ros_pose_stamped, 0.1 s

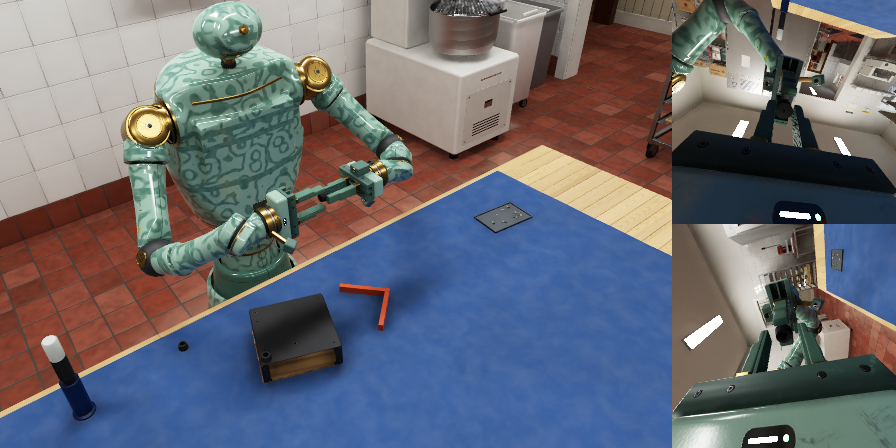R 468 -8 315, -1 100 0, 0 0 -100, 38. L 468 16 316, 0 -100 0, 100 0 0, 23. Base. Camera 1364 -574 1008, -67 46 -59, 59 81 -5
right_pose: {position: {x: 0.4683, y: -0.0085, z: 0.3154}, orientation: {x: -0.708, y: -0.001, z: 0.004, w: 0.707}}
right_gripper: {position: 0.0381}
left_pose: {position: {x: 0.4675, y: 0.0162, z: 0.3157}, orientation: {x: 0.500, y: 0.499, z: -0.499, w: 0.501}}
left_gripper: {position: 0.0230}
base: {forward: 0.0000, left: 0.0000, turn_left: 0.000}

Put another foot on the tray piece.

right_pose: {position: {x: 0.4684, y: -0.0090, z: 0.3151}, orientation: {x: -0.706, y: -0.002, z: 0.003, w: 0.708}}
left_pose: {position: {x: 0.4672, y: 0.0162, z: 0.3155}, orientation: {x: 0.500, y: 0.499, z: -0.499, w: 0.501}}
left_gripper: {position: 0.0000}
base: {forward: 0.0000, left: -0.0001, turn_left: 0.000}
